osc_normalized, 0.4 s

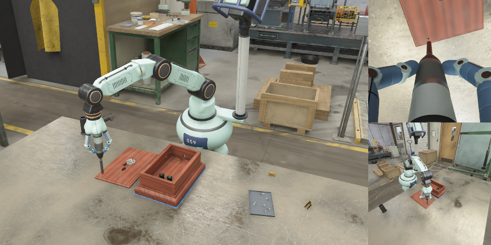R 589 -232 163, -1 2 -100, 71 71 0, 29, tips 0 -23 145, 21 14 145, -17 9 143. Base. Camera 1561 565 907, -82 -34 -45, -39 92 2

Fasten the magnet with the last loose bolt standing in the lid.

[-0.006, 0.025, 0.243, 0.000, -0.001, 0.056, 0.80, 0.000, 0.000, 0.000, 0.000, 0.000, 0.000, 0.000, 0.000, 0.000, 0.000, 0.000, 0.000]
